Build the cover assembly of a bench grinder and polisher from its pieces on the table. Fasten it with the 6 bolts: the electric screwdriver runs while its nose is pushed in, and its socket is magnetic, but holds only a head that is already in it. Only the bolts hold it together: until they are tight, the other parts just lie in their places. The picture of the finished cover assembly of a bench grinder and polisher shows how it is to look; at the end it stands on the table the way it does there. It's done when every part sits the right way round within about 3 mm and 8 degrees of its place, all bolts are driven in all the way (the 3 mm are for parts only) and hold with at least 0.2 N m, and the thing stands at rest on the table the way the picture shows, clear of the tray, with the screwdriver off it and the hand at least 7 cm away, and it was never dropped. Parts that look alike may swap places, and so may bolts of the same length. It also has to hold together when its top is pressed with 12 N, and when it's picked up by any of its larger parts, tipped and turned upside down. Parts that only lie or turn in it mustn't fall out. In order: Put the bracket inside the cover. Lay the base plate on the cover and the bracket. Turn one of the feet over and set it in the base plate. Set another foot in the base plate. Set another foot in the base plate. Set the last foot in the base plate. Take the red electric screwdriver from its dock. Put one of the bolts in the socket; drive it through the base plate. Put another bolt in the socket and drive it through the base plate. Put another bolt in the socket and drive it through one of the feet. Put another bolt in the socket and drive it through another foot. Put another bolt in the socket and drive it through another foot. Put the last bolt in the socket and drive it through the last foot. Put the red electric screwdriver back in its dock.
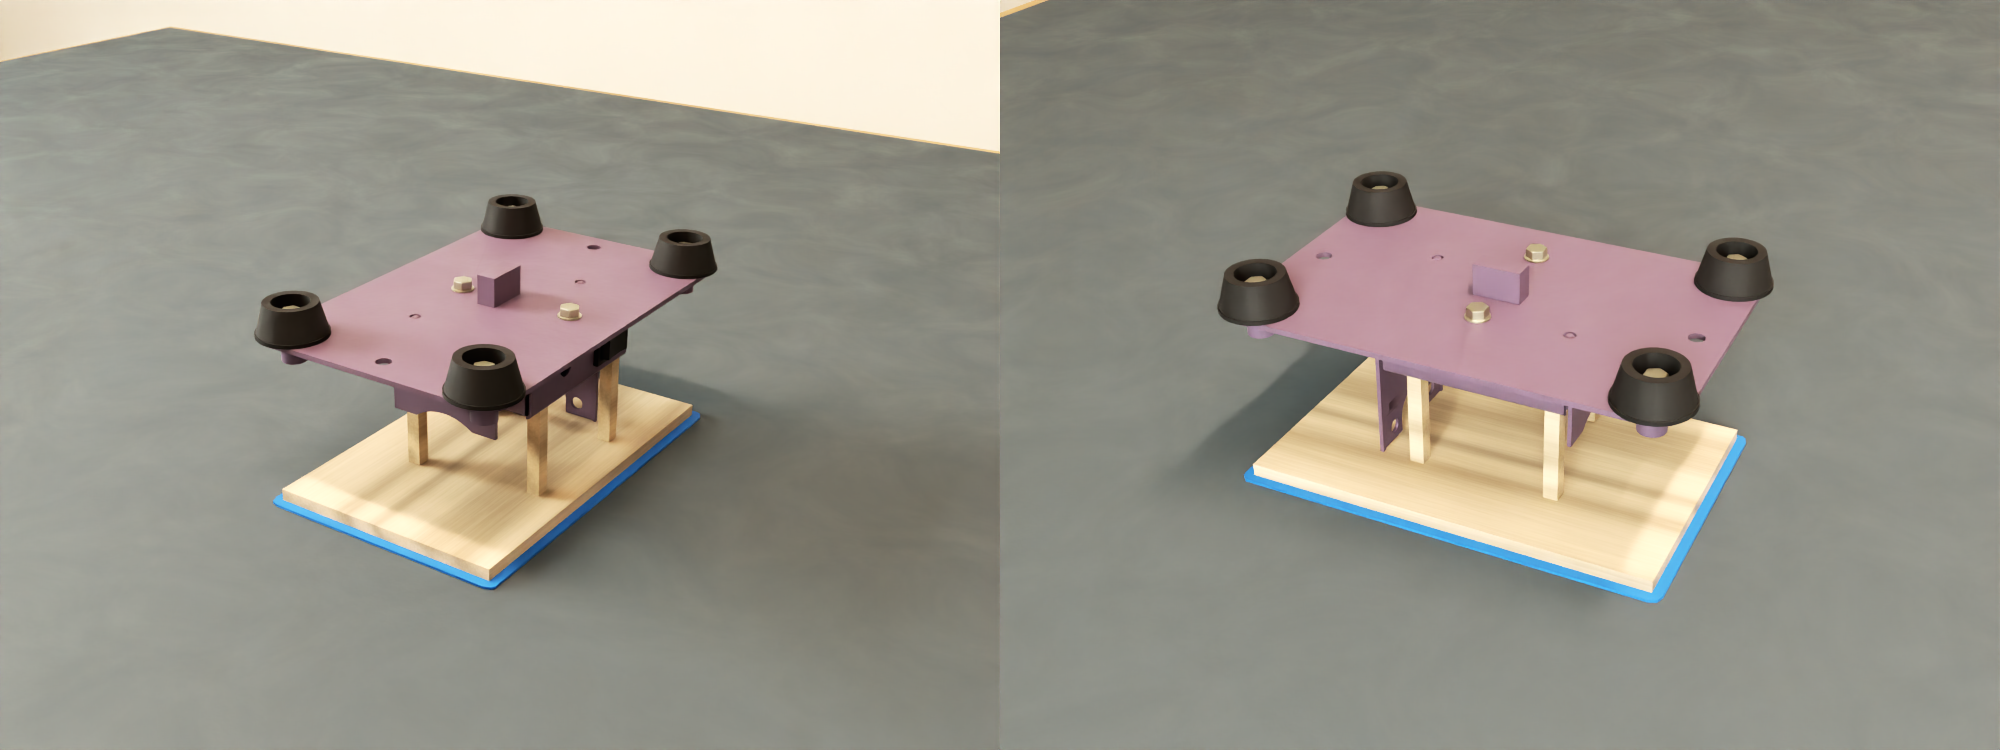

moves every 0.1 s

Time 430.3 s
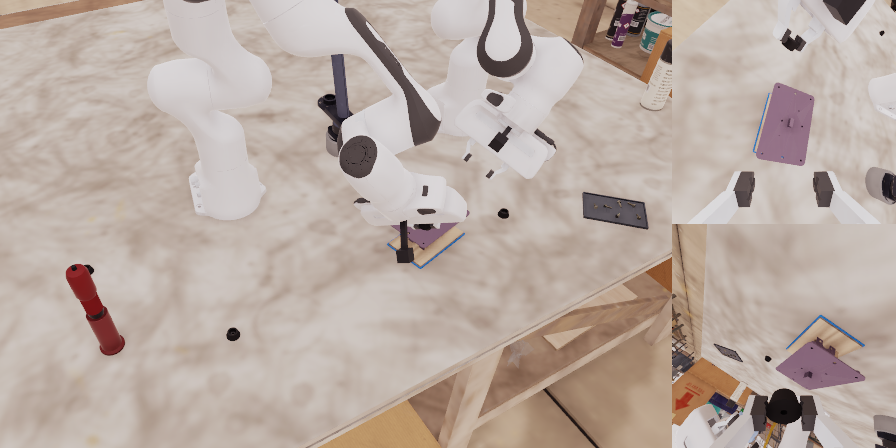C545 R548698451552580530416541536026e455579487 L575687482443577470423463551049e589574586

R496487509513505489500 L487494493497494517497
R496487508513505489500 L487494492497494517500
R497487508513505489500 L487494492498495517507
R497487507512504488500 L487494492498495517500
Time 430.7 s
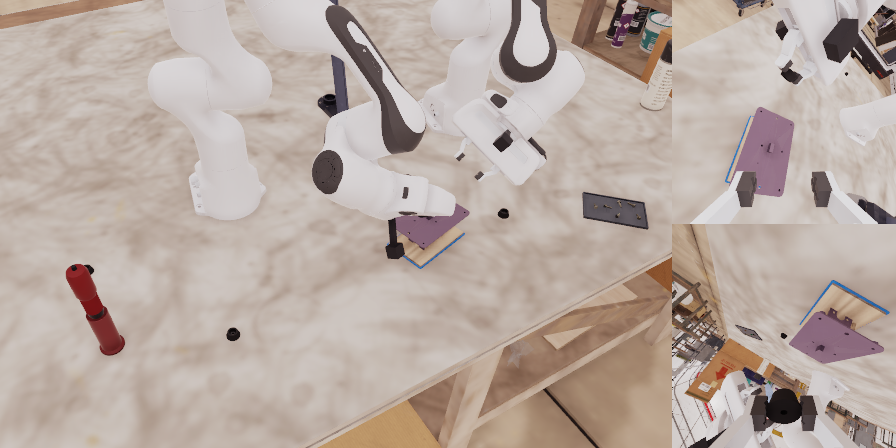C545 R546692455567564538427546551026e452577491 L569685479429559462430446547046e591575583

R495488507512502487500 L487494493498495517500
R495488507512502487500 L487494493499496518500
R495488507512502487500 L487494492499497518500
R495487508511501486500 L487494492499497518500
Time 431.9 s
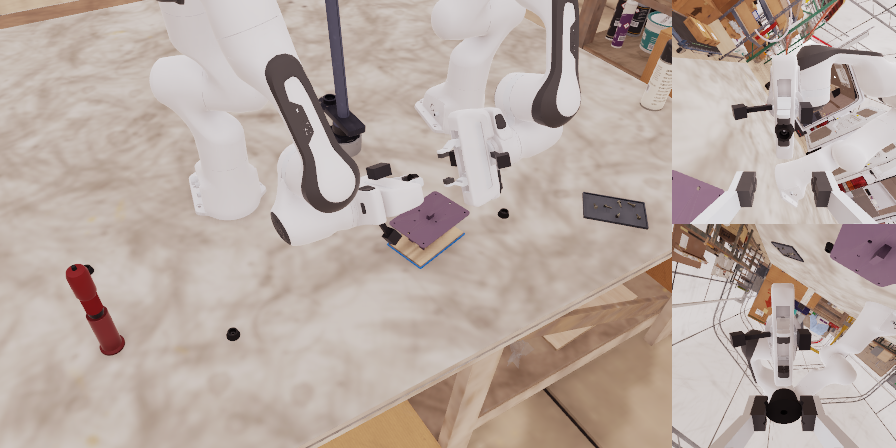C545 R541678462587501549457550575026e447579483 L555678470413501450475413543046e599581566

R500499501501500499500
hold
hold
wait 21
L498500499
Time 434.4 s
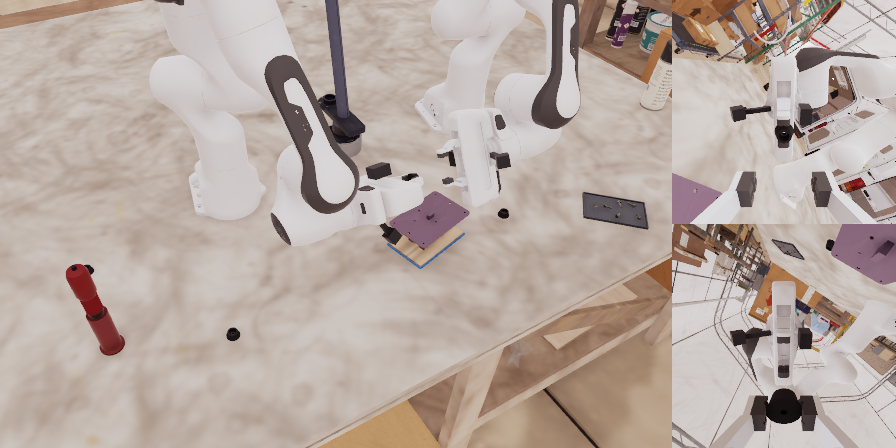C545 R541678462587501549457550575026e447579483 L555678470413500450475413543046e599581566

L496500497
L491500495
L485501492500501500500
L480501490
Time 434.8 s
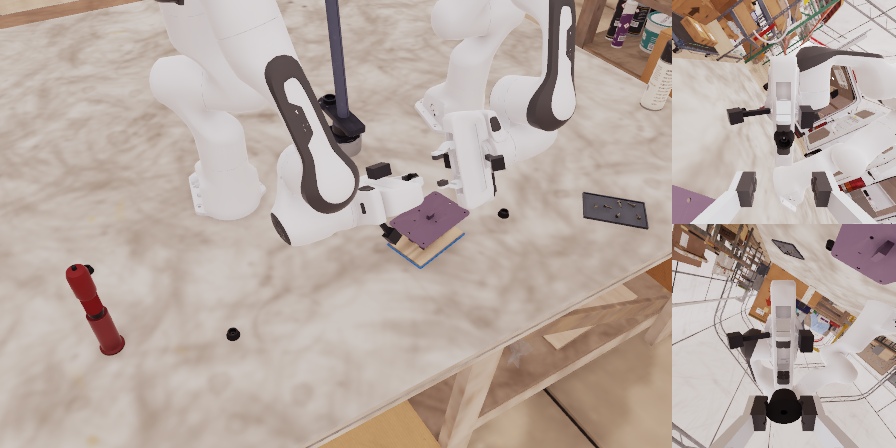C545 R541678462587501549457550575026e447579483 L551678468413500451476413544046e598582564

L478500488
L480499489
L484500492
L488500494
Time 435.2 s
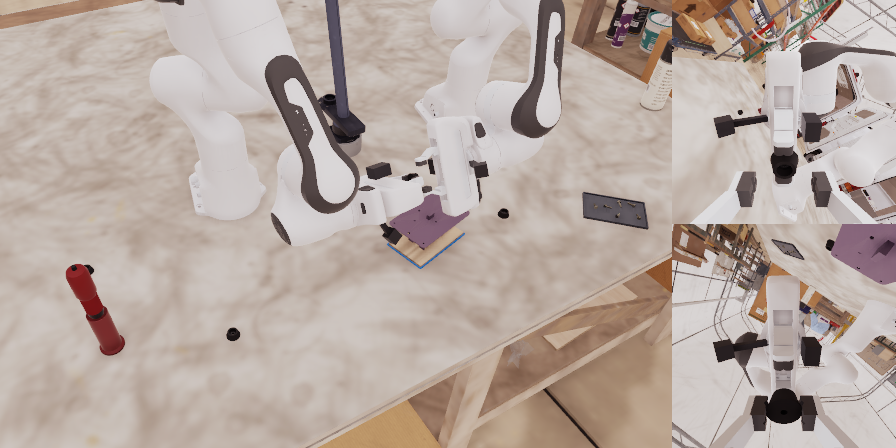C545 R541678462587501549457550575026e447579483 L543678463413500451476413544046e597583560

L491500495
L494500496
L495500498
L497500499
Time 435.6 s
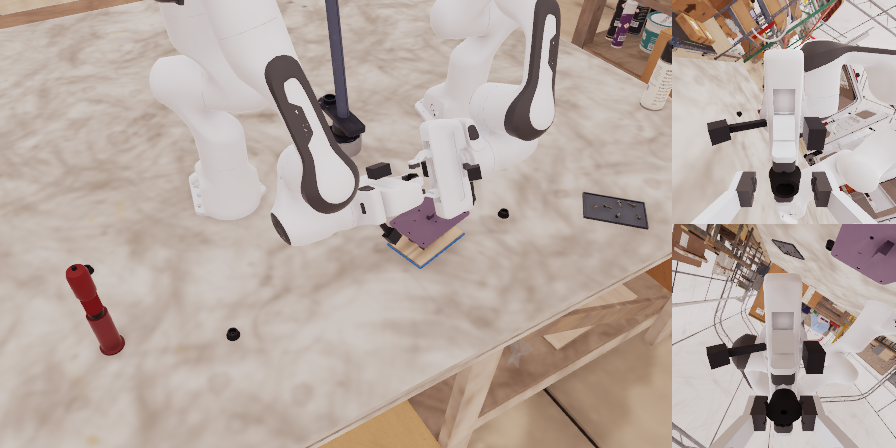C545 R541678462587501549457550575026e447579483 L540678461413500451476413544046e596584559

L499500500500500500468
hold
hold
hold
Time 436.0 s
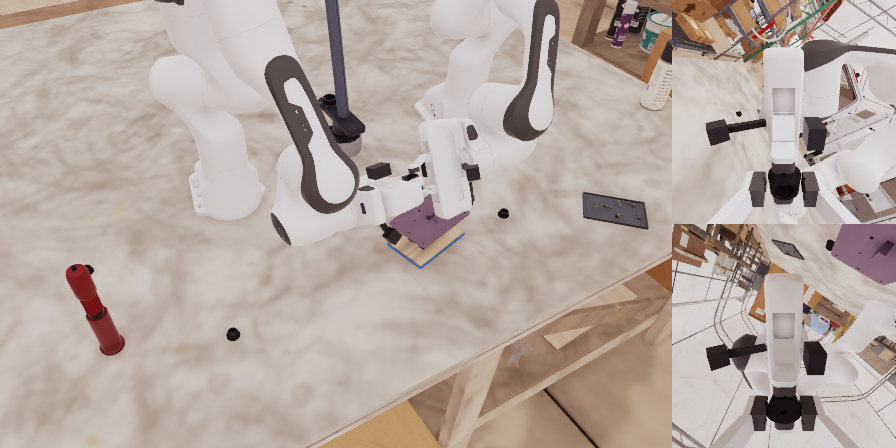C545 R541678462587501549457550575026e447579483 L539678461413500451476413544027e596584559

hold
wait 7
R500500500500500500520
hold
hold
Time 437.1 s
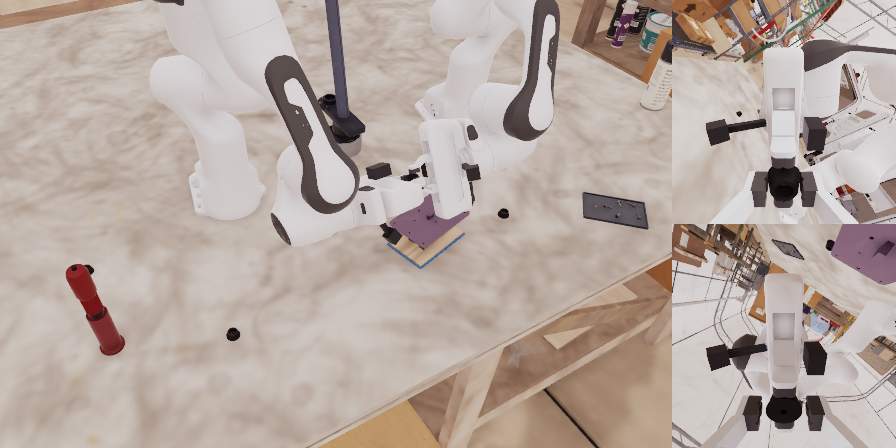C545 R541678462587501549457550575044e447579483 L539678461413500451476413544026e596584559

hold
R499500500
R498500499
R495500498
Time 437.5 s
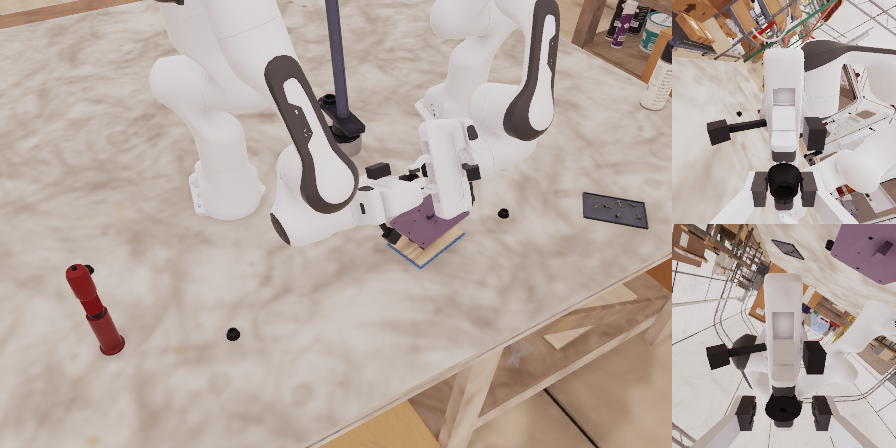C545 R541678462587501549457550575046e446579483 L539678461413500451476413544026e596584559

R491500495
R487500492
R482500489
R479500488
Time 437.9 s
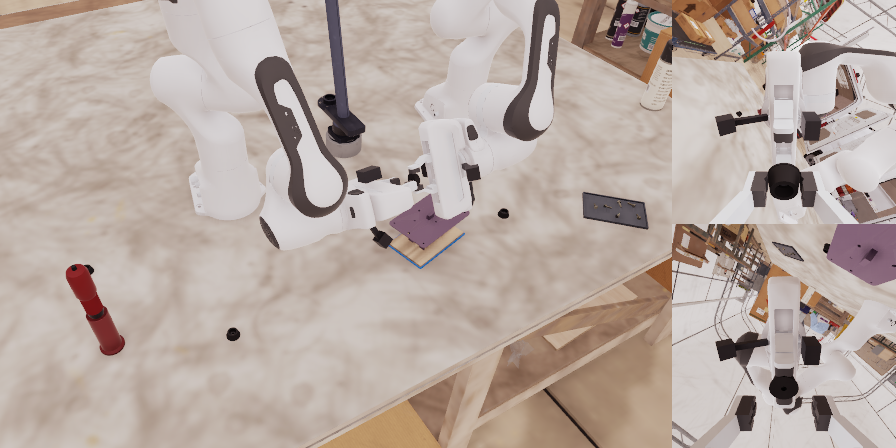C545 R535678459587501549457550575046e445578483 L539678461413500451476413544026e596584559

R477500488
R479500489
R485500492
R492500495
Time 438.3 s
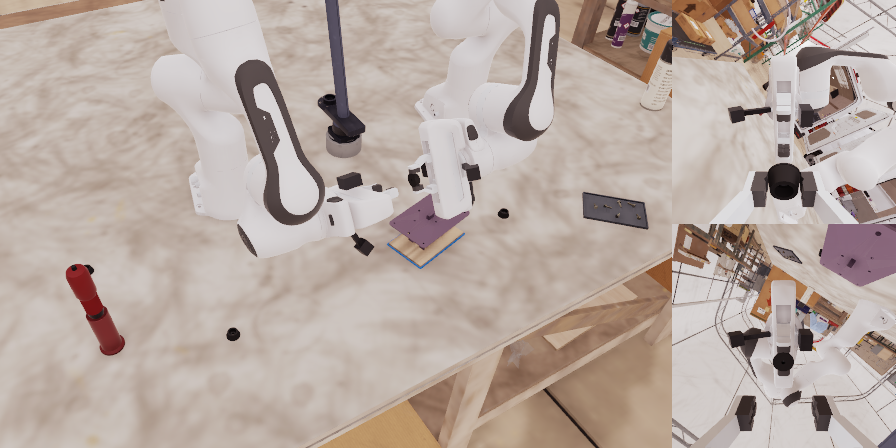C545 R527678454587501549457550575046e443578483 L539678461413500451476413544026e596584559

hold
hold
R500500500
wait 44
R499501500
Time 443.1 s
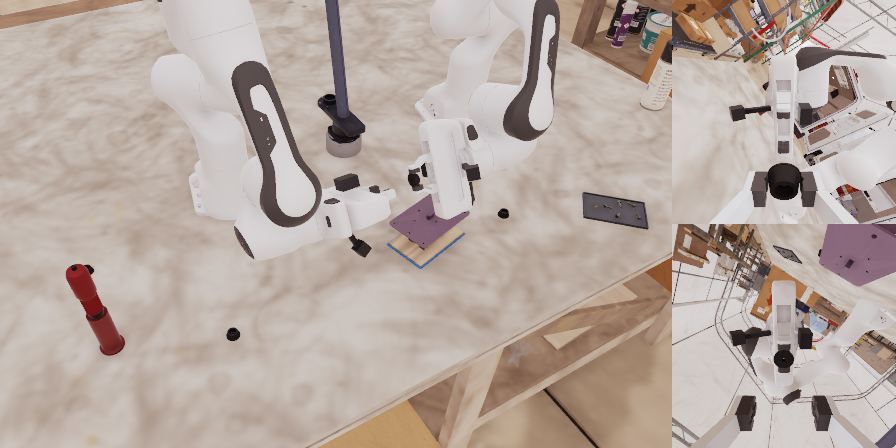C545 R526678454587501549457550575046e442578483 L539678461413500451476413544026e596584559

R497502498499500501500 L500500501501500498500
R493505496497500504500 L501502502503500496500
R487509493494499507500 L502503503505500493500
R481513490491499509500 L503506505506500489500
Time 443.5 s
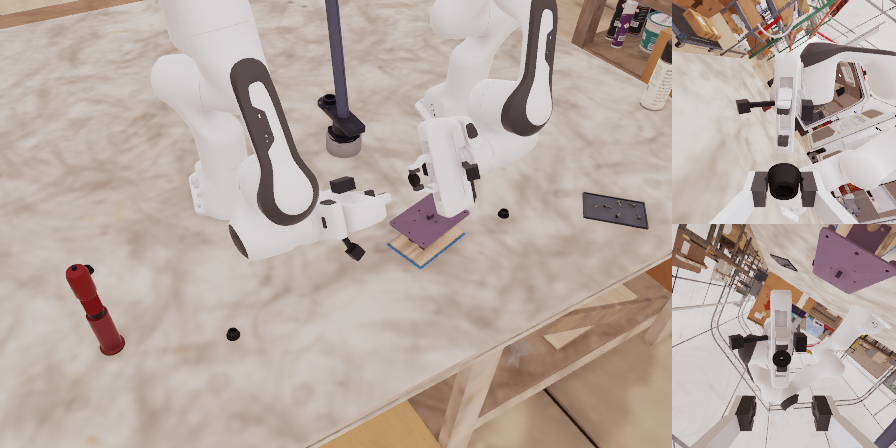C545 R523681452587508550454551573046e442578484 L540679462413507451471413540026e595583561

R475515486490499511500 L503507507508500486500
R472517484489499513500 L504508509509500485500
R472518484488499514500 L504508509510500484500
R473518484488499514500 L505508509510500484500
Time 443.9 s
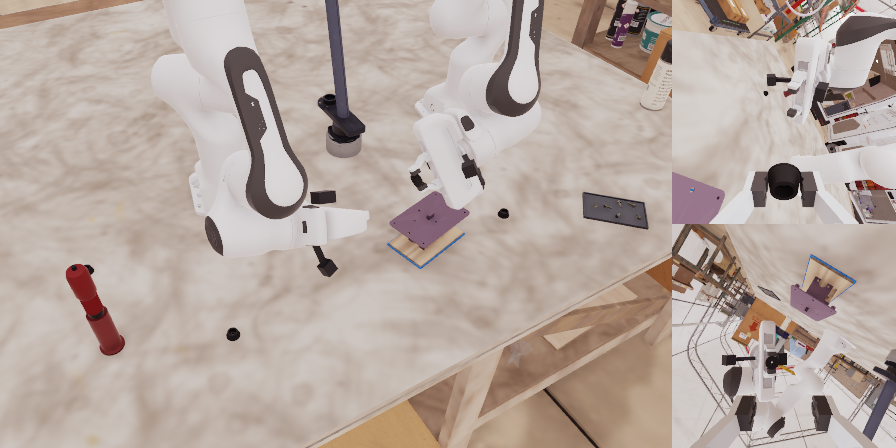C545 R511688445582531548444553563046e442576488 L542682466417532454452417528026e592580568

R472517484488499514500 L505508509510499484500
R471518485488498515500 L506509509510499484500
R471518484488498515500 L505508509510499485500
R472518484489498514500 L505508509510499485500
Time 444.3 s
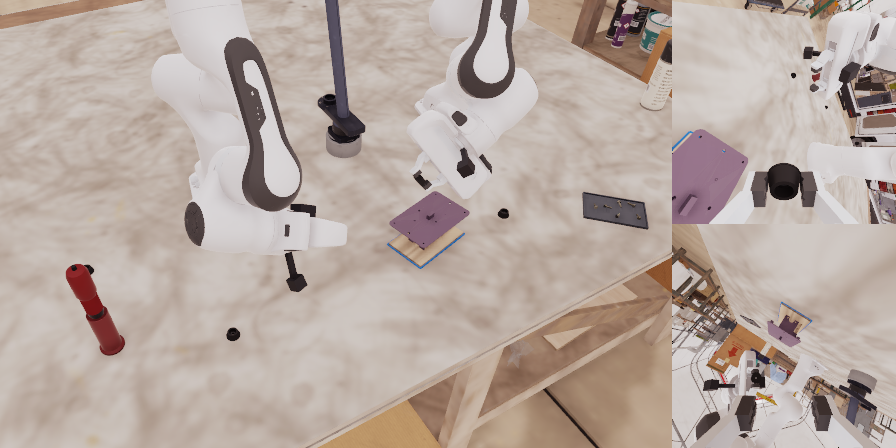C545 R499695438572555542431551552046e442576491 L544686470428556460434426515026e588578572

R472518484489498514500 L505508509510498486500
R472518484489497515500 L505509509510498486500
R472518484489497515500 L506510511511497486500
R471519484489497515500 L507511512511497485500
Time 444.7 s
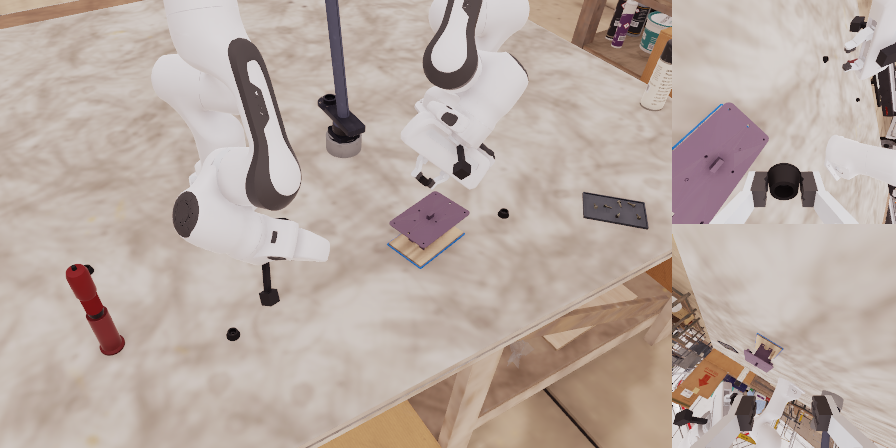C545 R486703431557575534420543541046e441576491 L547690474443576468420440502026e586577575

R470519484489497515500 L507511512511496486500
R470519484489497515500 L507510512510495487500
R471519485489497515500 L507509512509495487500
R471519485490497515500 L507509512510494488500
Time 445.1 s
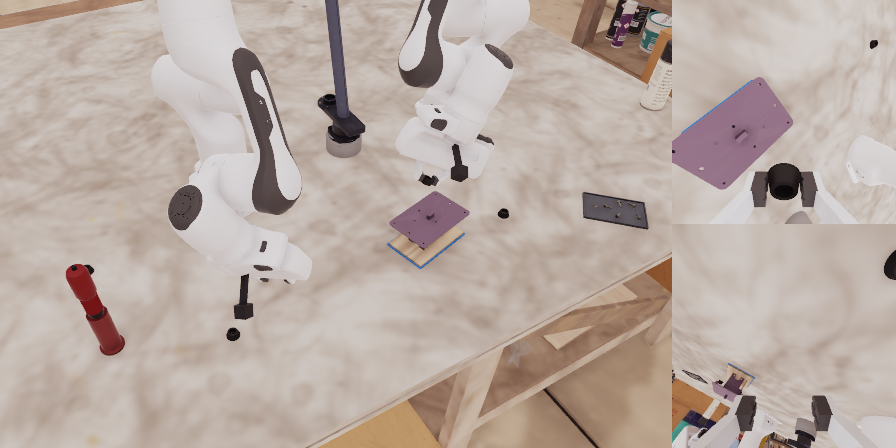C545 R473711423538590522410531531046e440577487 L550694479462590478410459488026e585577576

R471518484490497515500 L507510514510493489500
R471517483490496516500 L508511515510492489500
R471517483490496516500 L508512515509490489500
R472516484491496514500e490507482 L508512515508489490500
